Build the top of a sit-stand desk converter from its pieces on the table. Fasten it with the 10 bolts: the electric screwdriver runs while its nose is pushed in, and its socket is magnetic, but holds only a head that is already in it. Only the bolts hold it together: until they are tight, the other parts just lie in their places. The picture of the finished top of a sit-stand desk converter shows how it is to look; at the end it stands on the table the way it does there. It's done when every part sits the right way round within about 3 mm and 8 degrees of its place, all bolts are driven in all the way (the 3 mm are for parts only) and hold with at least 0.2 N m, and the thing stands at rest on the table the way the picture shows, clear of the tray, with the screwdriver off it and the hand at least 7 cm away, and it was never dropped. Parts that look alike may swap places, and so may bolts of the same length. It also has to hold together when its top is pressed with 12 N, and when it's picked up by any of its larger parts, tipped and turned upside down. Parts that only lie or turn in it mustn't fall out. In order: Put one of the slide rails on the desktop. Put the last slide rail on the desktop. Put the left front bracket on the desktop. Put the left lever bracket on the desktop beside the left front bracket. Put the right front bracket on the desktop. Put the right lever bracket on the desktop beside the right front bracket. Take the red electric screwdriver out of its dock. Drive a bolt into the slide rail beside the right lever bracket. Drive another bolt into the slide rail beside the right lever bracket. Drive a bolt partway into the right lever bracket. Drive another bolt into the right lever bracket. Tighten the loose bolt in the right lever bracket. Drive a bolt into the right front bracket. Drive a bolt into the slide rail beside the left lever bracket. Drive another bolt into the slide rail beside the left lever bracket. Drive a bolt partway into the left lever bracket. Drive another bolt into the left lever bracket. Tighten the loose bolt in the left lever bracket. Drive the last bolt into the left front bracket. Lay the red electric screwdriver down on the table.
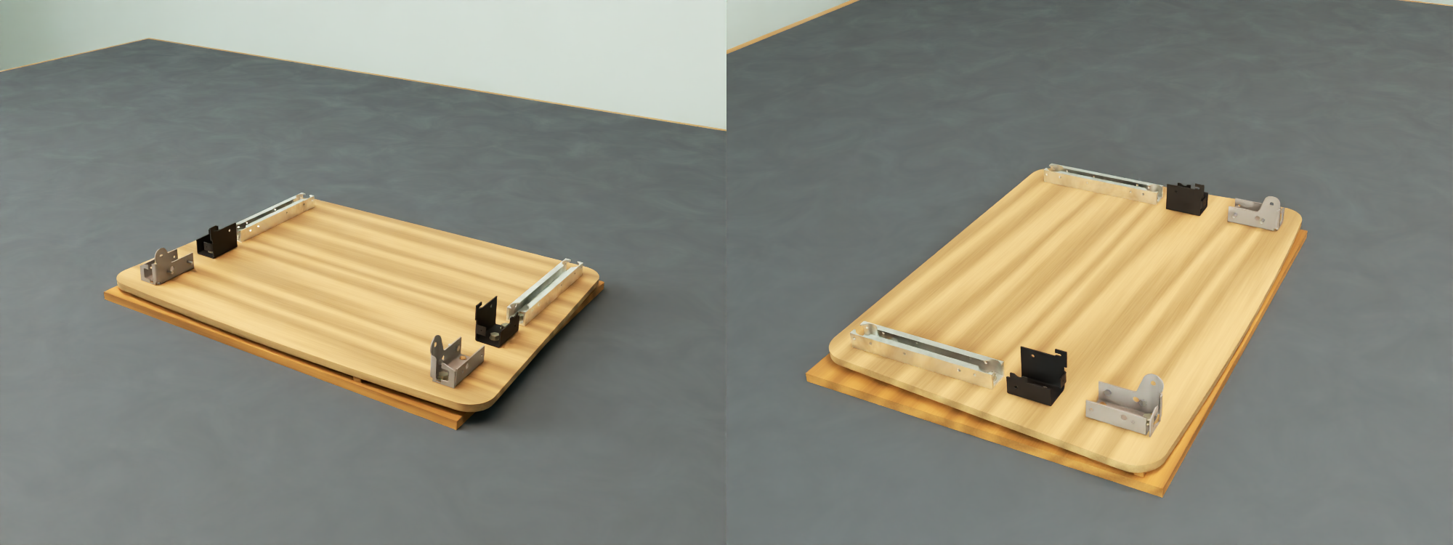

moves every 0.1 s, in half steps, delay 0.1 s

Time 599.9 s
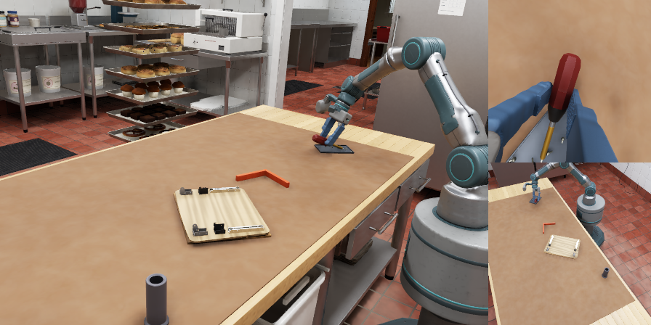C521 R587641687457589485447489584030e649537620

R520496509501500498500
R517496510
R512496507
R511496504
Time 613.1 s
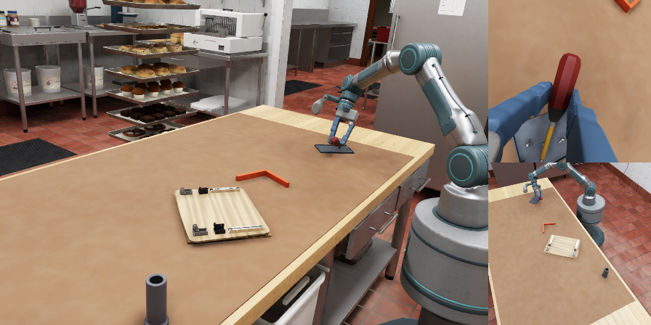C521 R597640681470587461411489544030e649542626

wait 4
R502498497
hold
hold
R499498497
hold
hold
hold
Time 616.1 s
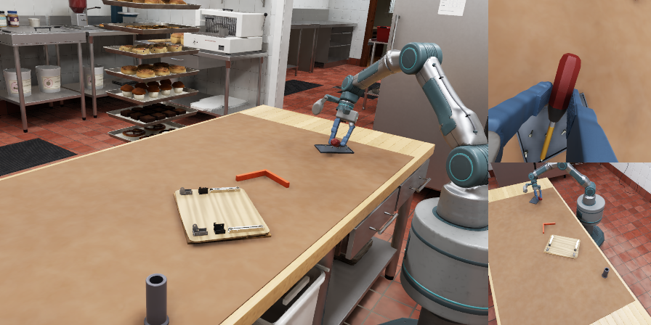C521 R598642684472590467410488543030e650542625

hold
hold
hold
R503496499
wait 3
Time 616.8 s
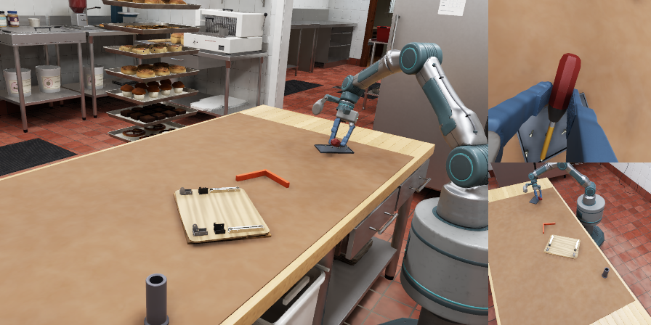C521 R598642684472590467411488543030e650542625

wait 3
R498494499503502506500
R498494499504504509500
R501496498497498496500
R502500497493490480500
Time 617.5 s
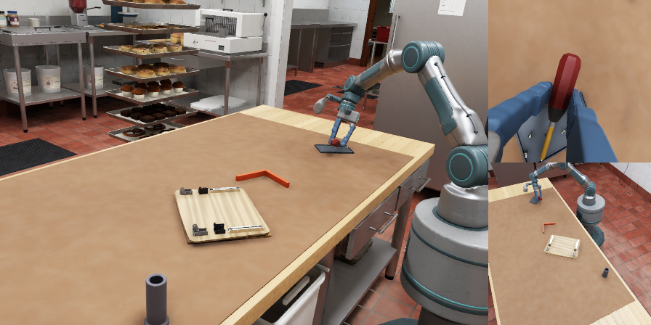C521 R598641684468590469412484544030e651540625

R499502497495492481500
hold
R498492495
R497488489499498502500
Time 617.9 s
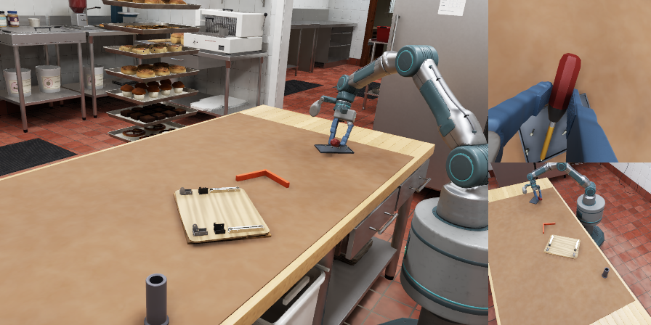C521 R598642684479591465409495542030e647544627

R495484481498498499500
R491482475
R490482469499500497500
R490482469499498497500
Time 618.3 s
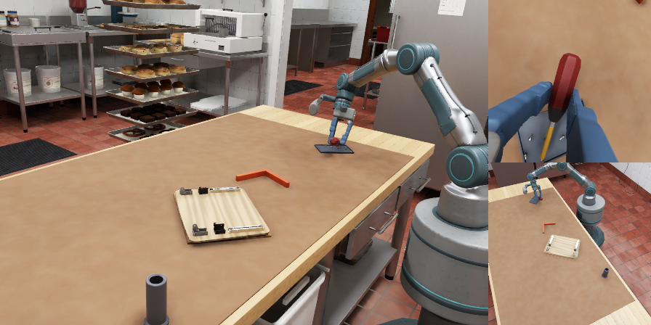C521 R596640680479591464409495541030e647542625

R495486481499498497500
hold
hold
hold
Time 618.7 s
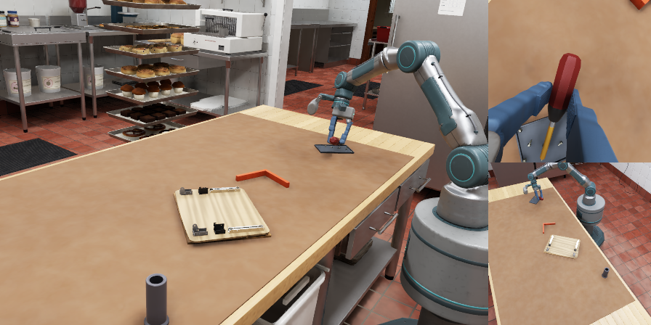C521 R595638677481591463408497540030e646540622

R500496496
hold
hold
hold
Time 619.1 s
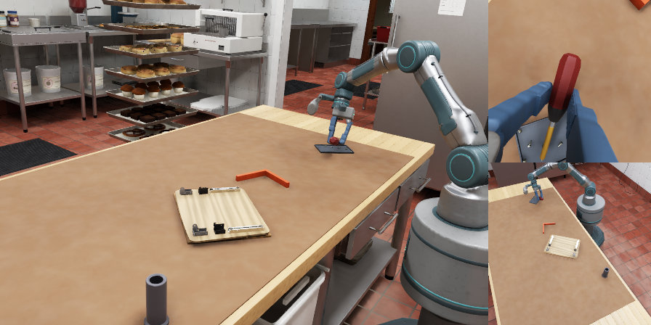C521 R595638677481591463408497540030e646540622

hold
hold
hold
hold
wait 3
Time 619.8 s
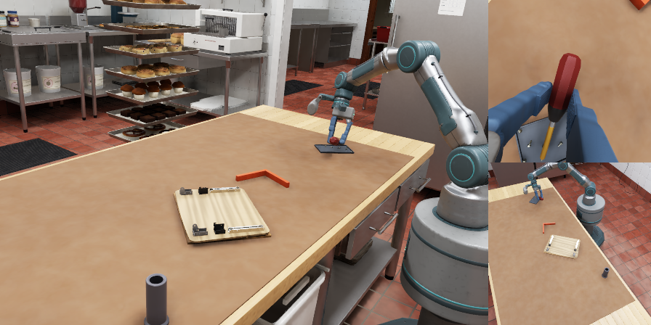C521 R595638677481591463408497540030e646540622

hold
hold
hold
hold
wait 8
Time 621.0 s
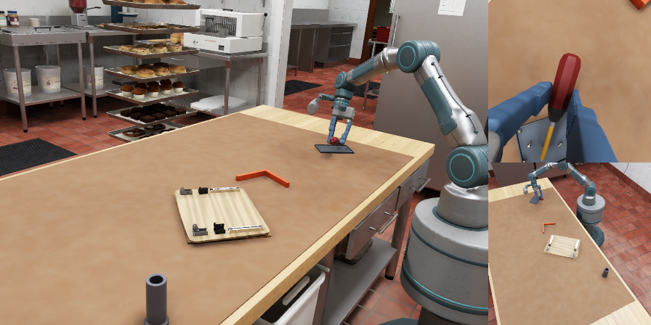C521 R595638677481591463408497540030e646540622

hold
hold
hold
hold
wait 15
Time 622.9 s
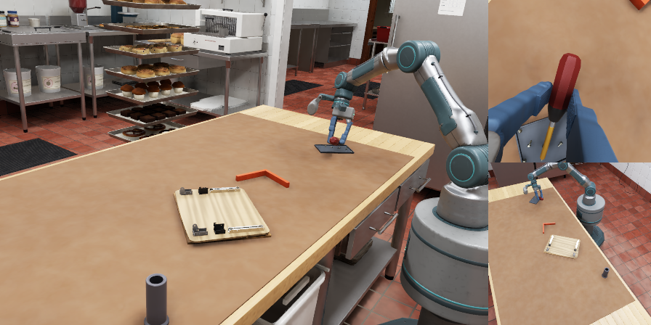C521 R595638677481591463408497540030e646540622

hold
hold
hold
hold
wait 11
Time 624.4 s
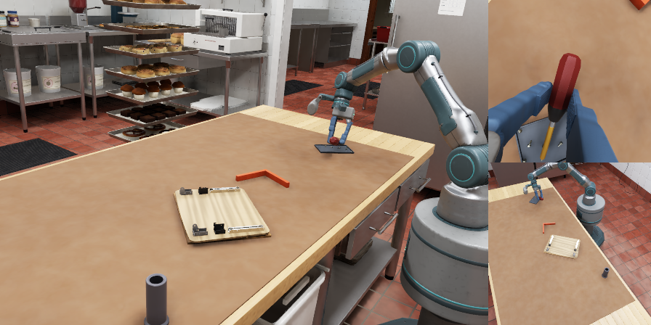C521 R595638677481591463408497540030e646540622

hold
hold
hold
hold
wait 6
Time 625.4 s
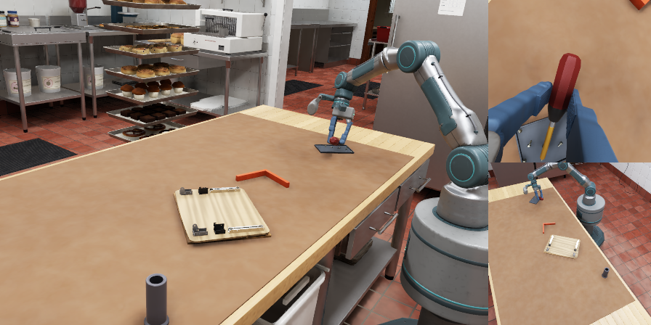C521 R595638677481591463408497540030e646540622

R495484493
R488470484
R477452471
R464442462499500502500
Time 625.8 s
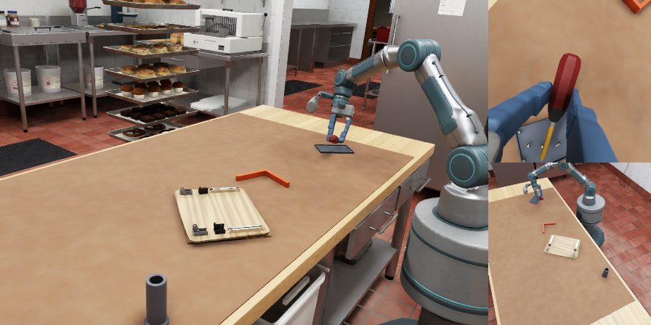C521 R594635675481591463408497540030e646539621

R454448451494502506500
R447464443492502510500
R438474434489502512500
R432476425487502516500
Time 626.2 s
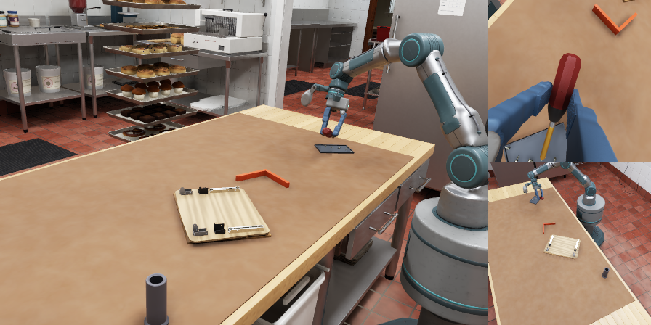C521 R583626665476589460409494541030e644534614

R426474422486502517500
R426472422487502516500
R427472425485502515500
R427472425483502514500
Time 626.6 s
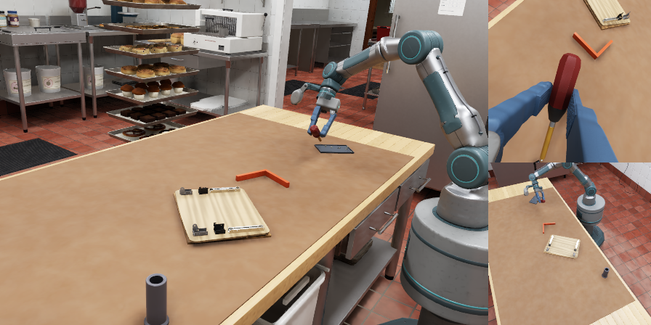C521 R567621649467582453411488543030e641531609

R427474425483502514500
R428476423483502514500
R432478428483502514500
R437478433483502514500
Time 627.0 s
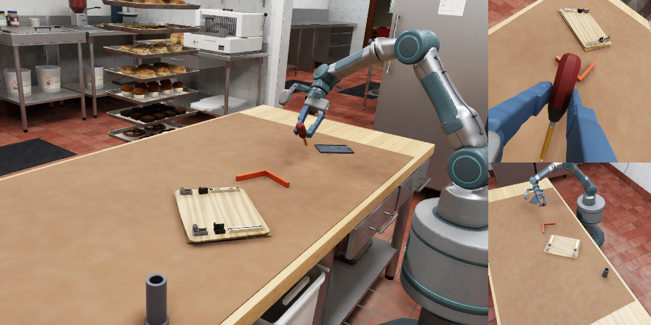C521 R552617633459572444412485546030e637530604

R435480432482500513500
R432480428482500513500
R431482427482500513500
R432482430480500512500
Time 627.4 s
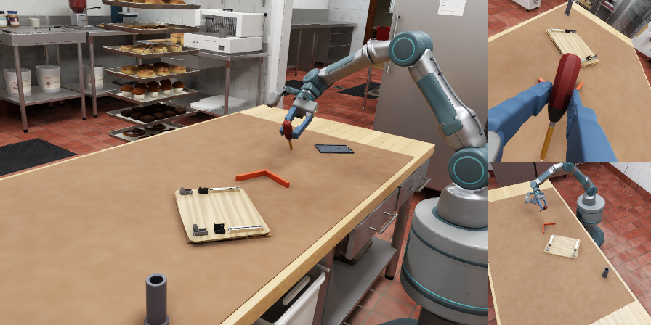C521 R537613619453560436414484548030e631532601

R431480432481500510500
R431480432481500510500
R433480431478500511500
R434482433478500511500
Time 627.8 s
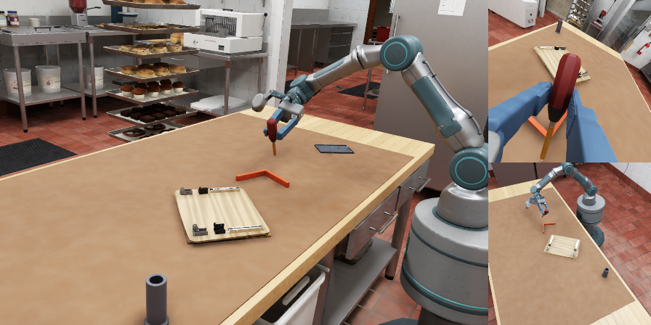C521 R522610604449547428415485550030e624535599

R433484435479500509500
R432484437477500508500
R432486441477498508500
R434490445480498507500
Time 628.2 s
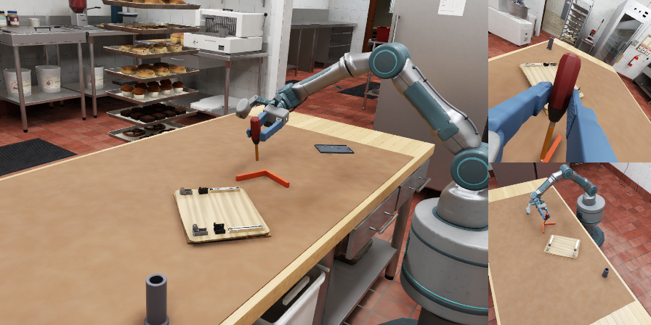C521 R507607591447532421415488552030e615541596

R435490443480498507500
R436488439477498508500
R432486441476498507500
R430486445476498505500
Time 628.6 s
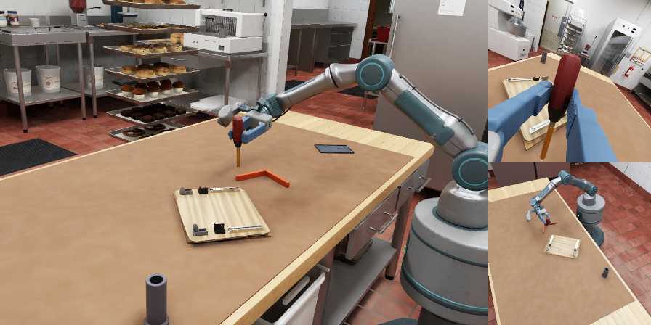C521 R491605577448516416414492551030e602554593

R430488445476498505500
R432492441476498505500
R434496442476498505500
R440496448479498504500
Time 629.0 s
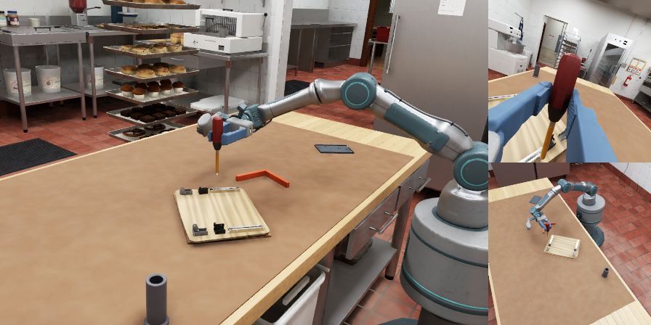C521 R478604566450502413413497550030e594565590

R459502466485500503500
R479508484490500501500
R495512497
R499516502
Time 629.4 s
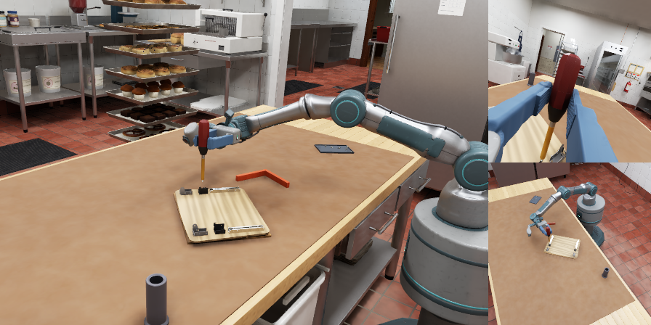C521 R469606560452493413413501549030e587579587

R503514502
R504510500
hold
hold
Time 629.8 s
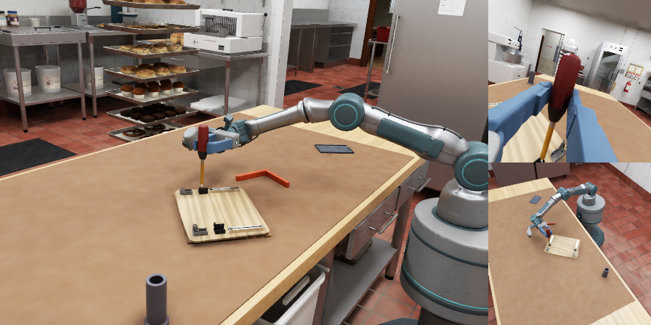C521 R469609560451493413413500549030e586581587

hold
hold
hold
hold
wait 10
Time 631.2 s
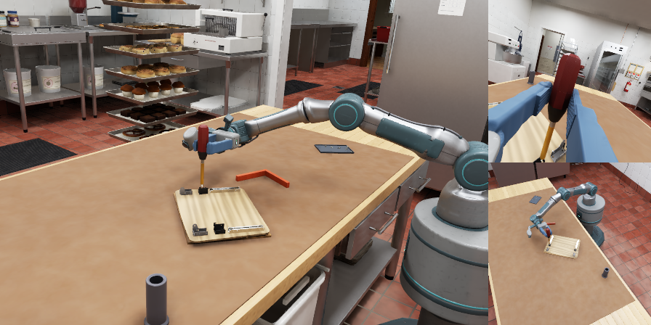C521 R469609560451493413413500549030e586581587

hold
hold
hold
hold
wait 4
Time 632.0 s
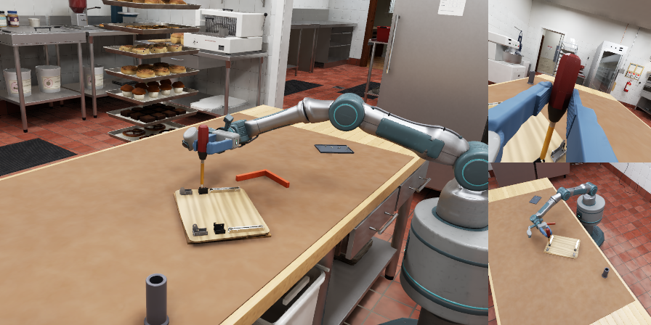C521 R469609560451493413413500549030e586581587

hold
hold
hold
hold
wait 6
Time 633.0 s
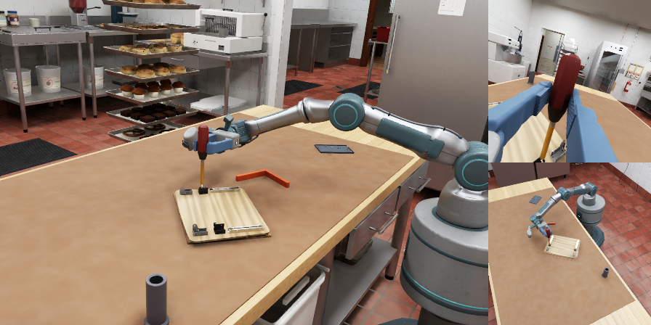C521 R469609560451493413413500549030e586581587

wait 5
R502496501
R499496502
R500502500
R503508499
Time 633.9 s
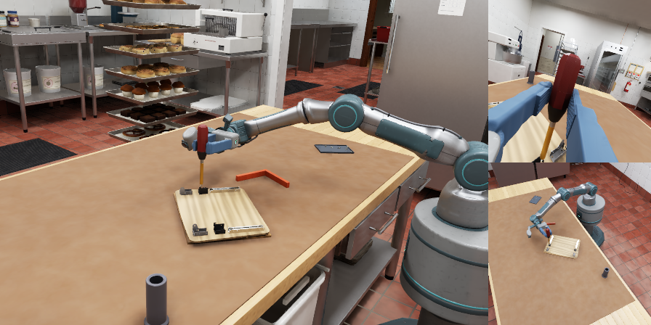C521 R469609560451493413413500549030e586582587

R504512500
R503514502
R503512502
R503510499
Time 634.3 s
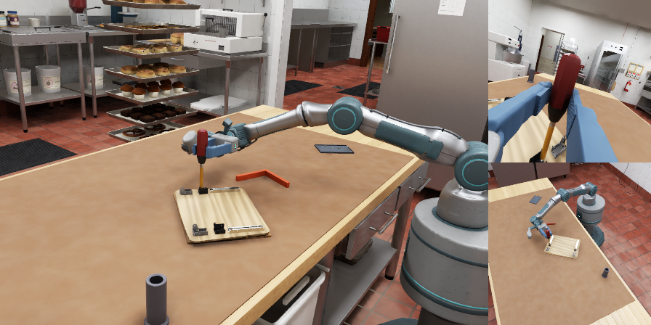C521 R469613561451493413413501549030e586584587

R503506499
R503504499
R503502502
R504504500
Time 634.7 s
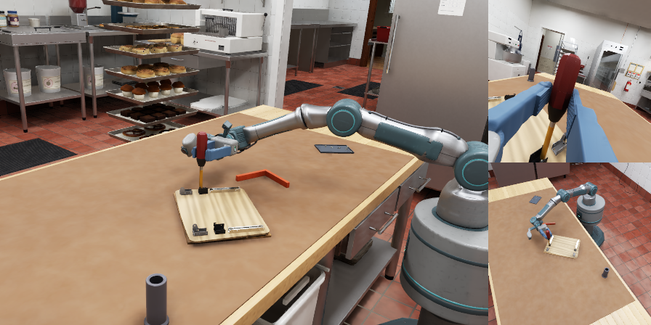C521 R468615560451493413413500549030e585586587

R504508500
R504510500
hold
hold
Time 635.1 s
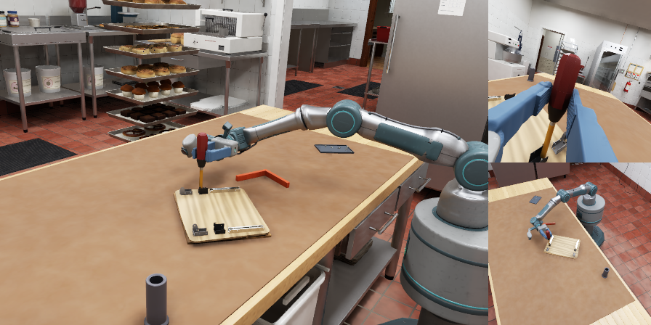C521 R469616561451492413413500549030e585587587

hold
R505506498
hold
R505504498
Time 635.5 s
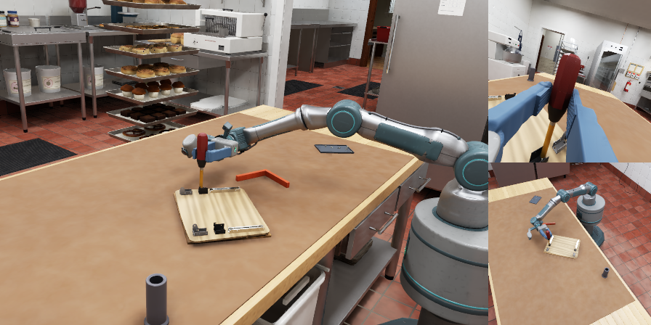C521 R469616560451493413413500549030e585587587

hold
R504504500
R503506502
hold
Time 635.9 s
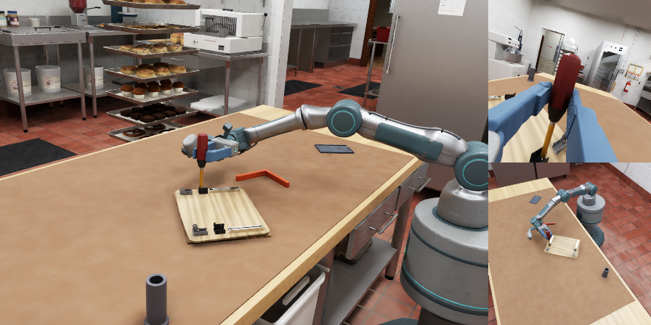C521 R469616560451493413413500549030e585587587

hold
hold
hold
hold
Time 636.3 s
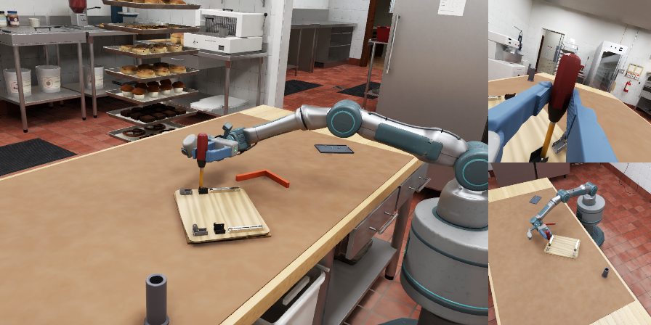C521 R469616561451492413413500549030e585587587

hold
hold
hold
hold
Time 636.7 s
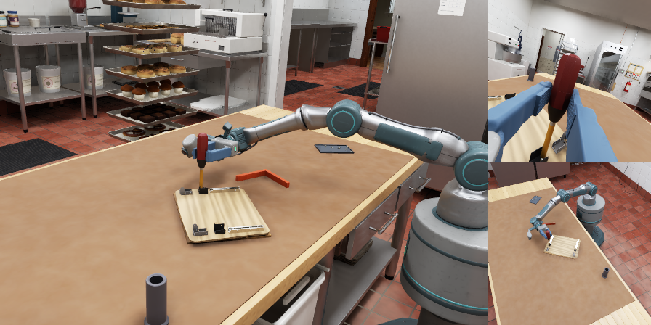C521 R469616561451492413413500549030e585587587

hold
hold
hold
hold
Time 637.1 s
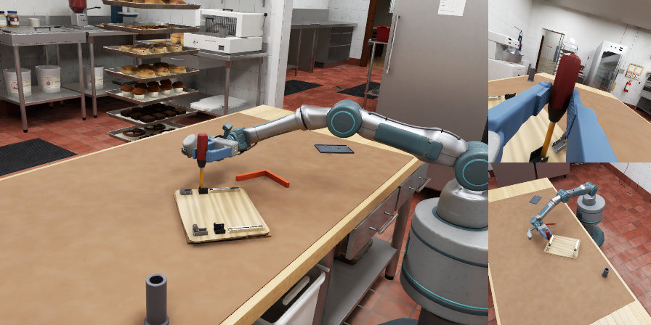C521 R469616561451492413413500549030e585587587

hold
hold
hold
hold
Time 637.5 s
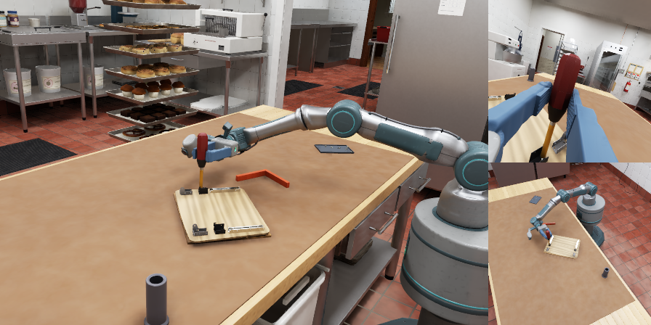C521 R469616561451492413413500549030e585587587

hold
hold
hold
hold
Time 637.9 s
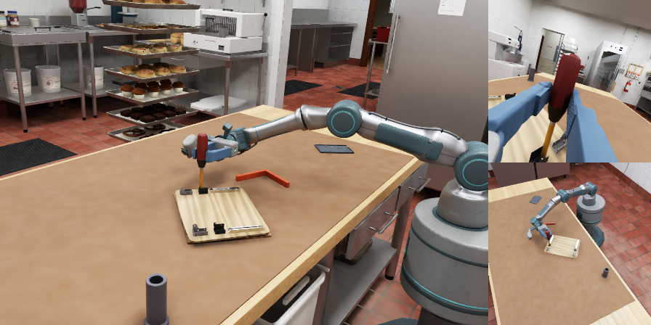C521 R469615561451492413413500549030e585587587

hold
hold
hold
hold
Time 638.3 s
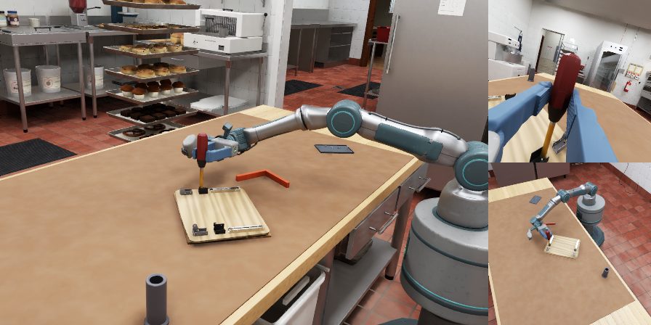C521 R469616561451492413413501549030e585587587

hold
hold
hold
hold
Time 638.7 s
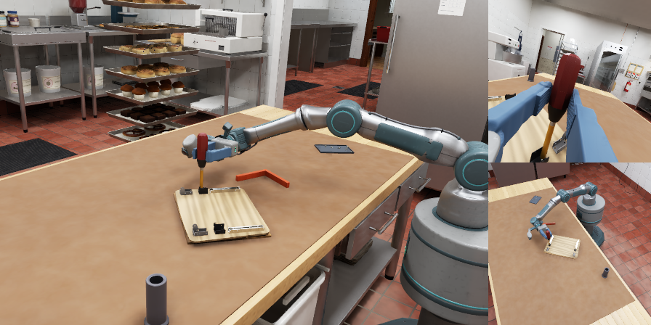C521 R469616561451492413413501549030e585587587

hold
hold
hold
hold
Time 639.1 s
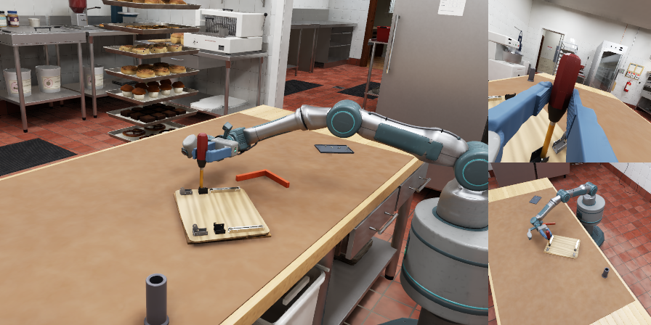C521 R469616561451492413413501549030e585587587

hold
hold
hold
hold
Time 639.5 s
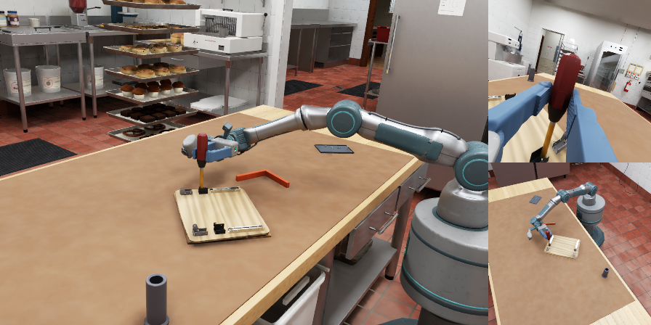C521 R469616561451492413413501549030e585587587

hold
hold
hold
hold
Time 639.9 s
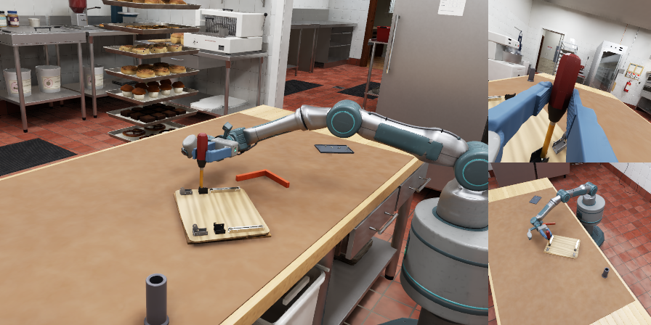C521 R469616560451492413413500549030e585587587

R505504503
R507502504
hold
hold
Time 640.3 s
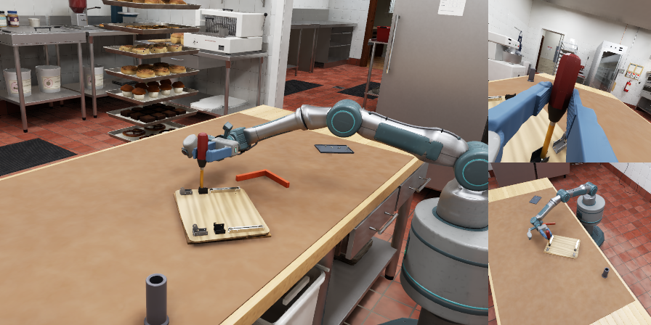C521 R469616561451493413413501549030e585587587

R504500497
hold
R505500498
R507500499
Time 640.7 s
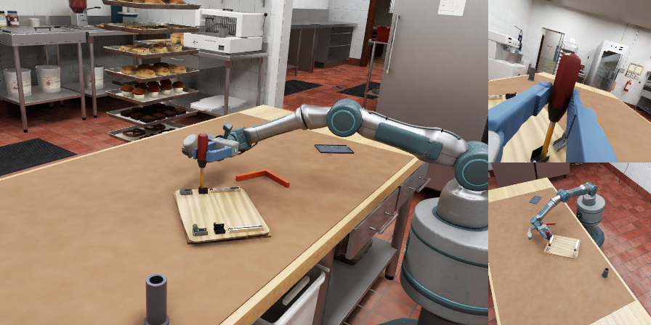C521 R469616561451493413413500549030e585587587

R506500501
hold
R503502502
hold
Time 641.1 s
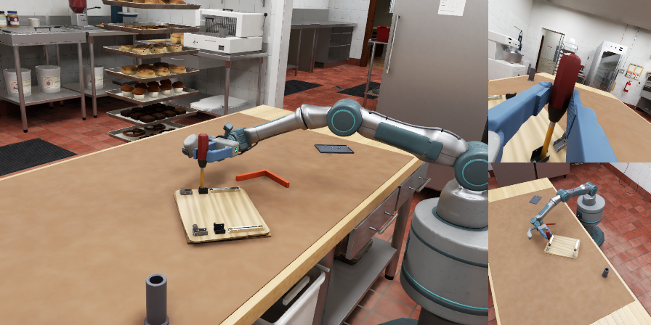C521 R469616561451493413413500549030e585586587

hold
R503500499
hold
hold
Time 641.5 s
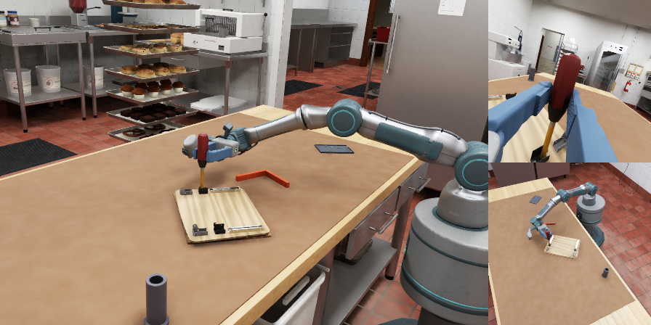C521 R469616561451493413413501549030e585587587

R504500500
hold
hold
hold
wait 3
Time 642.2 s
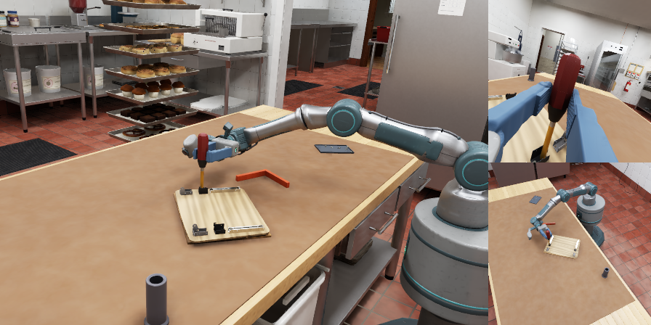C521 R469616561451493413413500549030e585586587

hold
hold
hold
hold
hold
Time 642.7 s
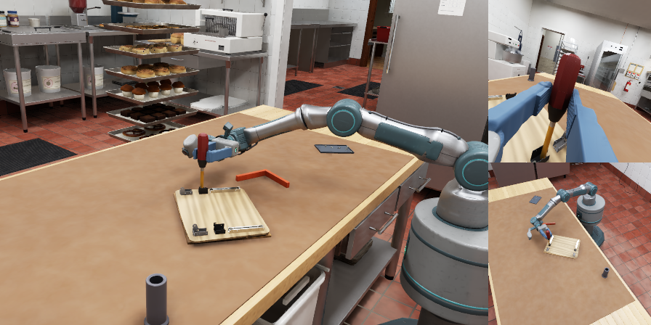C521 R469616561451493413413500549030e585586587

hold
hold
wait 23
R503502499
R502504497
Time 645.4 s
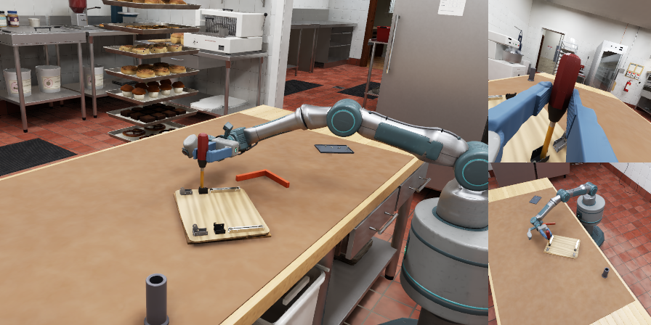C521 R469616561451493413413500549030e585586587

hold
R502502497
hold
R504502497
